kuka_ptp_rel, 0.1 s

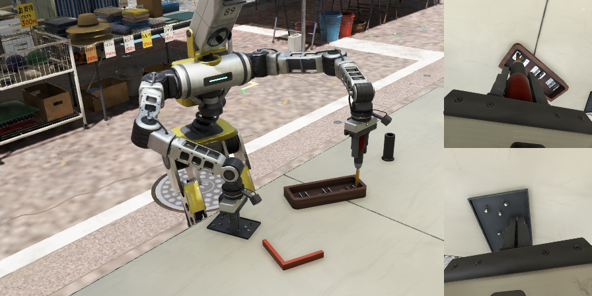R joints 82 32 -105 76 -92 70 9, 515 -184 15, 0 0 -100, 60 -80 0, 2. L joints 97 38 -101 66 -83 87 37, 560 278 165, 0 0 -100, 16 -99 0, 35. Torso joints 370. Base. Camera 1668 -807 930, -80 41 -43, 48 87 -6

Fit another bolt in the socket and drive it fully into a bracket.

R: GRIP(4.4)
L: PTP_REL {A1 -0.07, A2 0.27, A3 -0.04, A4 0.37, A5 -0.06, A6 -0.13, A7 0.11}
L: GRIP(24.6)
